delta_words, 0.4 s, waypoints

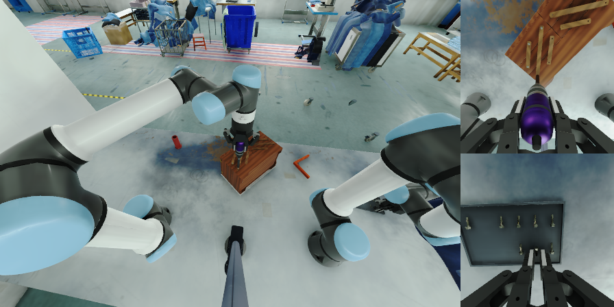R 796 828 261, 0 100 1, 96 1 -28, 8. L 40 479 400, -1 100 -1, 99 1 -15, 36. Camera 856, 0 80 60, 100 0 0

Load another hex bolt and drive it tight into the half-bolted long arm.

R left 1 down 1 tipaway 0 close 3 L right 0 close 10
